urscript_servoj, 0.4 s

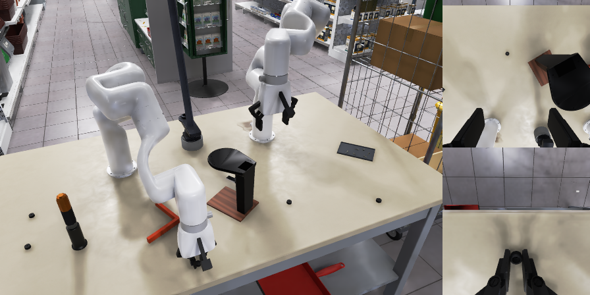R joints 16 39 -1 96 1 45 14, 640 -179 28, 0 0 -100, 0 -100 0, 18. L joints 91 -28 -55 118 -23 80 -136, 432 167 304, 0 0 -100, 0 -100 0, 89. Camera 1282 -328 856, -78 29 -55, 36 93 -3
servoj([0.2742, 0.6867, -0.0242, 1.6681, 0.0219, 0.7875, 0.2397]) # right
rq_move(204) # right
servoj([1.5820, -0.4883, -0.9512, 2.0639, -0.3985, 1.3921, -2.3761]) # left
rq_move(0) # left

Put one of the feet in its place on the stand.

servoj([0.2744, 0.6625, -0.0246, 1.6684, 0.0211, 0.8113, 0.2401]) # right
rq_move(220) # right
servoj([1.5501, -0.4603, -0.9526, 2.0812, -0.3792, 1.3552, -2.2672]) # left
rq_move(133) # left
